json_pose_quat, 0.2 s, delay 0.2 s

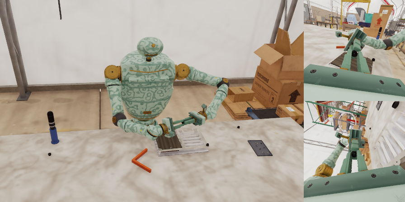R 471 157 145, -35 94 1, 39 16 -91, 15. L 463 180 145, 36 -93 -1, -93 -36 -9, 16. Base. Camera 1699 -284 1013, -85 17 -49, 18 98 4
{"right": {"position": [0.471, 0.157, 0.145], "rotation": [0.710, -0.649, -0.273, -0.025], "gripper": 0.015}, "left": {"position": [0.463, 0.180, 0.145], "rotation": [0.371, 0.565, -0.428, 0.600], "gripper": 0.016}, "base": [0.000, 0.000, 0.000]}

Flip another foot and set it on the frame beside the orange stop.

{"right": {"gripper": 0.000}, "left": {"position": [0.463, 0.179, 0.145], "rotation": [0.371, 0.564, -0.429, 0.601], "gripper": 0.028}}
